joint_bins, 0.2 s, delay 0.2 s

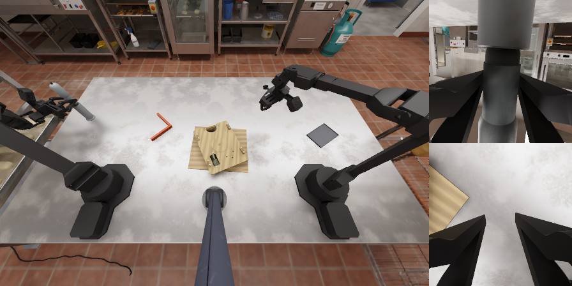R joints 34 5 101 1 65 -7, 396 -242 902, 13 11 -99, 64 -77 0, 30. L joints -57 24 108 88 77 49, 460 721 898, 89 -41 -18, 42 91 -1, 29. Head 0 60. Camera -93 0 1412, 50 0 -87, 0 -100 0

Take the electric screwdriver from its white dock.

129 128 129 131 125 122 115 128 125 126 127 128 136 75 128 128
